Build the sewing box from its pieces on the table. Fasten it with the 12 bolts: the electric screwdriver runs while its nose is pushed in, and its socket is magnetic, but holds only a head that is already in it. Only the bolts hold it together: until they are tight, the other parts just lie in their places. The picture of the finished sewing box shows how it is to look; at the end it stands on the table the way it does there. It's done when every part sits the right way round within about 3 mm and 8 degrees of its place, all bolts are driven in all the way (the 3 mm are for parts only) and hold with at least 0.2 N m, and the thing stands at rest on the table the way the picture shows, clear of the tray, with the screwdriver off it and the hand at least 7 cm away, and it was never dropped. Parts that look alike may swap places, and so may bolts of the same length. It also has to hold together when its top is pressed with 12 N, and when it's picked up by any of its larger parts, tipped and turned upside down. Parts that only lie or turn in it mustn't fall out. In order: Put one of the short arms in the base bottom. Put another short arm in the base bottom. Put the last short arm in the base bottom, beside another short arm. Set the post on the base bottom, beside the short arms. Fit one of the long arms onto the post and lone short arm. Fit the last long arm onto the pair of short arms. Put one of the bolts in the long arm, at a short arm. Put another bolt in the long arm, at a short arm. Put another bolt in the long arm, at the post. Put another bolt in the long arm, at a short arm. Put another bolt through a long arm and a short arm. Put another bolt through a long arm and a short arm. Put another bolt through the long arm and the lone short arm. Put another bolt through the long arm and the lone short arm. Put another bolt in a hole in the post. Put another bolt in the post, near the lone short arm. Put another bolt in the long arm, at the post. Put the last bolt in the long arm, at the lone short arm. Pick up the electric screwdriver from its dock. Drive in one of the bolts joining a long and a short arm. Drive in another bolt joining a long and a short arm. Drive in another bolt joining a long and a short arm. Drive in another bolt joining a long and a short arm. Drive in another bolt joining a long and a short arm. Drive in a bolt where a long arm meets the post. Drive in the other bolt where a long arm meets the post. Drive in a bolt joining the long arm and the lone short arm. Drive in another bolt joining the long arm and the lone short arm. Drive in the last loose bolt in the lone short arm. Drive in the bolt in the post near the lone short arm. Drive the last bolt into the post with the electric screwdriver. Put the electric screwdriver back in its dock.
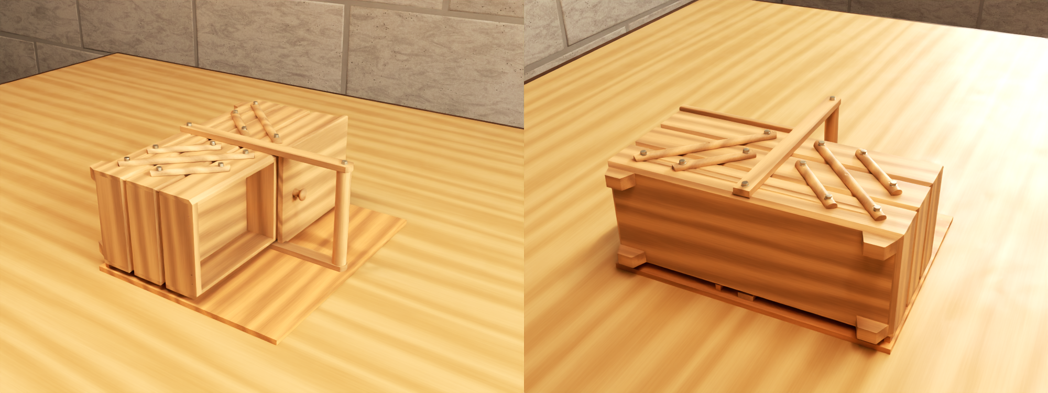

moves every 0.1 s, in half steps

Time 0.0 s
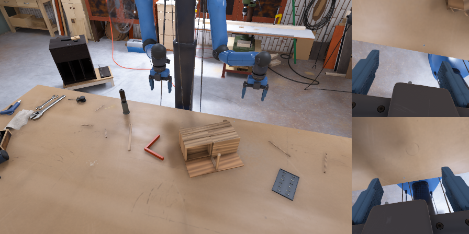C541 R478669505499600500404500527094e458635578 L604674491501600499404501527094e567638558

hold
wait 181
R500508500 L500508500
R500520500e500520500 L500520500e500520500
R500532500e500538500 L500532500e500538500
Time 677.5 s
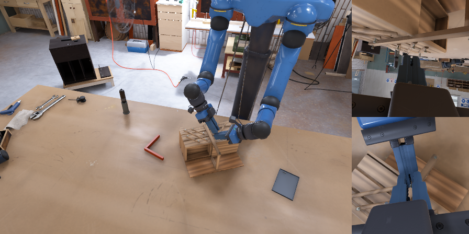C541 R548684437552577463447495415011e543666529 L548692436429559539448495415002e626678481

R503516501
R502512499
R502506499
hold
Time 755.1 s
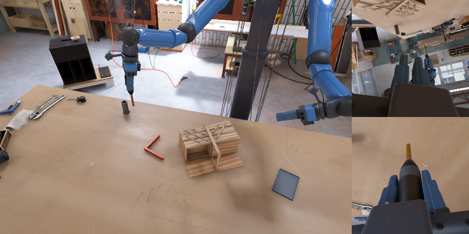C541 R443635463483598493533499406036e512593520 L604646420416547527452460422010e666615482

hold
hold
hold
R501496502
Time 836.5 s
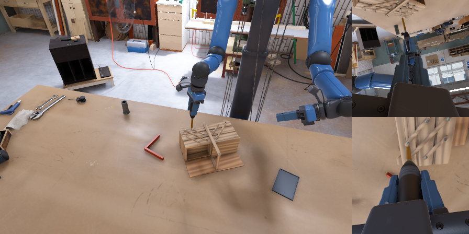C541 R517670458487599495533500406033e555629534 L605646420416547527452460422010e666615482

R463482493
R476490494
R491494499
R498496501
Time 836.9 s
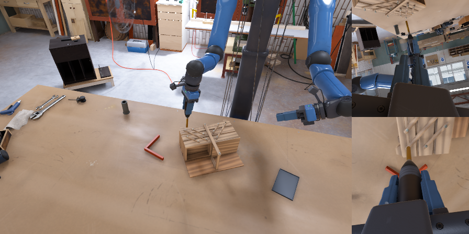C541 R512668457487599495533500406033e552627531 L605646420416547527452460422010e666615482

hold
hold
hold
hold
hold
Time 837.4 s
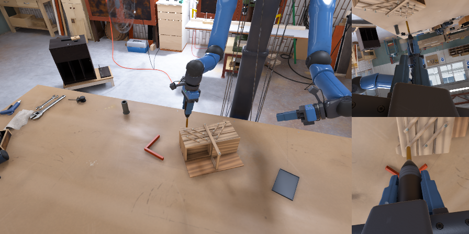C541 R512668457487599495533500406033e552627531 L605646420416547527452460422010e666615482

hold
hold
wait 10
R500502504496500501500
R499506509493500503500
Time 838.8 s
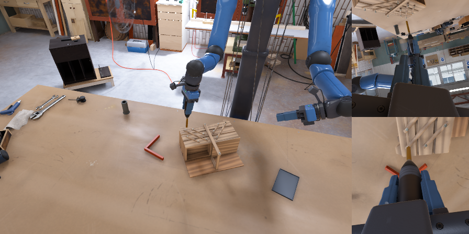C541 R511668457486599494533499406033e552628532 L605646420416547527452460422010e666615482

R498508512491500504500
R498508512491500504500
R499510509493500503500
R500510504
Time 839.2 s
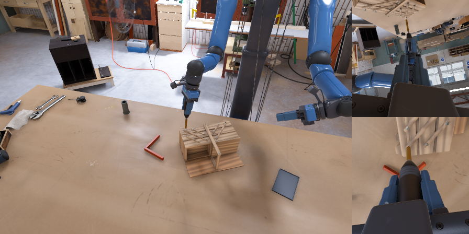C541 R511671460484598487533493406033e554631538 L605646420416547527452460422010e666615482

R501508502
R500504500
hold
R497500499
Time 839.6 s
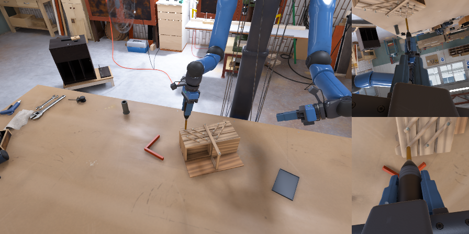C541 R511672460484598487533493406033e555631538 L605646420416547527452460422010e666615482

hold
hold
R499502496502500499500
R498502494506500498500
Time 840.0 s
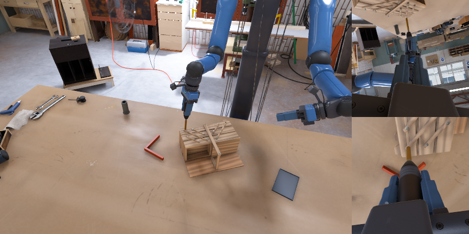C541 R510672459484598487533493406033e554630537 L605646420416547527452460422010e666615482

R498502494507500497500
R497502493509500496500
R497504493509500496500
R498504494507500497500
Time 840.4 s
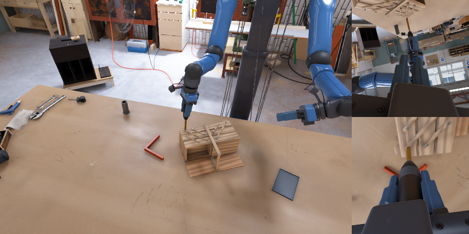C541 R510672457486599493533498406033e552628532 L605646420416547527452460422010e666615482

R499504496
R500506500
R500506500
R500506500
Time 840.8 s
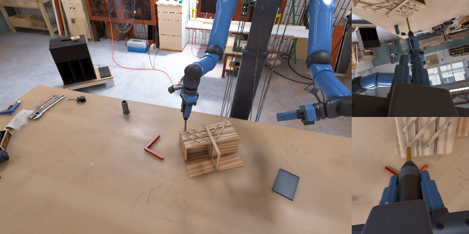C541 R510672457487599494533499406033e551627531 L605646420416547527452460422010e666615482

R500506500
hold
R500506500
hold
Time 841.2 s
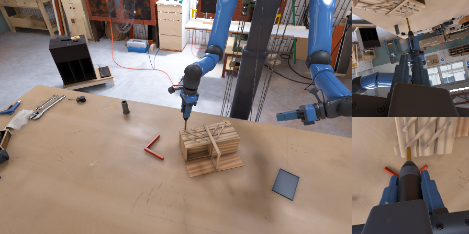C541 R510673457487599495533499406033e551627531 L605646420416547527452460422010e666615482

R500508500
hold
hold
hold
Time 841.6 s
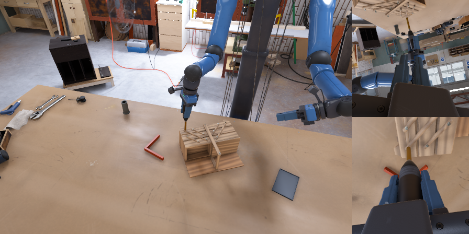C541 R510673457487599495533500406033e551627531 L605646420416547527452460422010e666615482

hold
hold
hold
hold
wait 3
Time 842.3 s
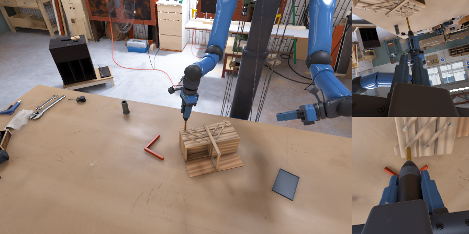C541 R510673457487599495533500406033e551627531 L605646420416547527452460422010e666615482

hold
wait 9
R500506500
hold
R500506500
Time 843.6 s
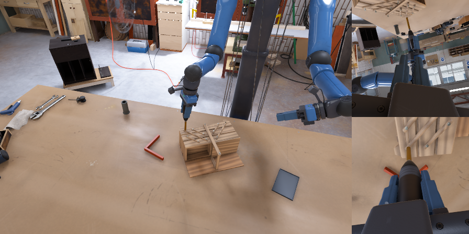C541 R510673457487599495533500406033e551627531 L605646420416547527452460422010e666615482

hold
R500506500
hold
R500508500
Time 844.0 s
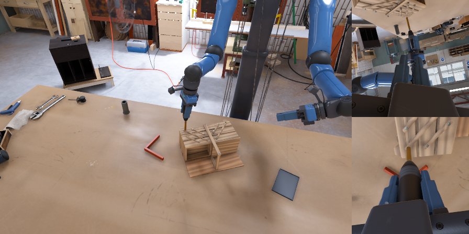C541 R510673457487599495533500406033e551627531 L605646420416547527452460422010e666615482

hold
hold
hold
hold
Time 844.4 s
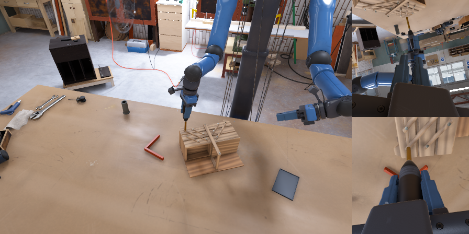C541 R510674457487599495533500406033e551627531 L605646420416547527452460422010e666615482

R499508503
hold
R500508500
hold
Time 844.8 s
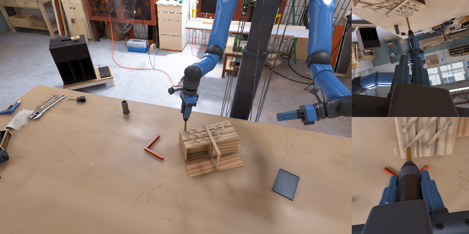C541 R510674457487599495533499406033e551627531 L605646420416547527452460422010e666615482

R500506500
hold
hold
hold
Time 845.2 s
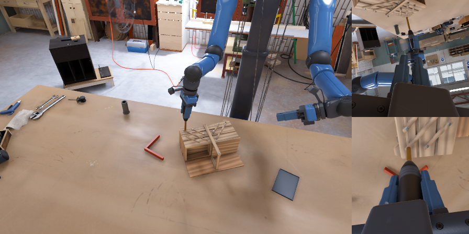C541 R510674457487599495533499406033e551627531 L605646420416547527452460422010e666615482

hold
R500508500
hold
hold
